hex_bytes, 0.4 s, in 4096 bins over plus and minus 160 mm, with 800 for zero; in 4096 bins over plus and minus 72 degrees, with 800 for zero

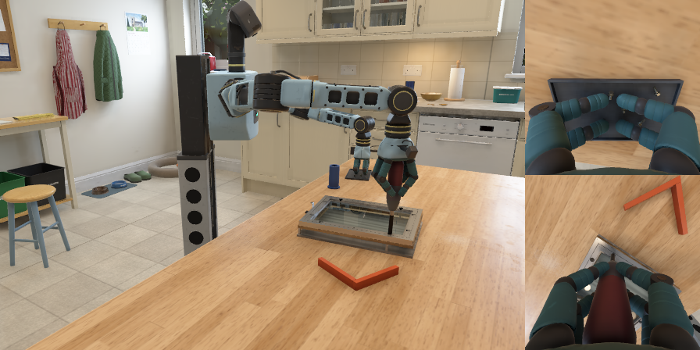R 322 319 947, 1 100 -2, -99 1 -12, 7, tips 19 -11 129, 19 12 129, -19 10 128, -19 -11 129. L 413 488 1638, -1 100 1, -34 0 -94, 8, tips 19 12 109, 19 -12 109, -19 -12 109, -19 12 109. Base. Camera 485, 0 28 96, 100 1 0

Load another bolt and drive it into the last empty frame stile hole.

5F57FA6668287E7766FFF8008008008008008008008008008008008007F57FC80D800800800EE0800800800800800800800800800800800800800800800
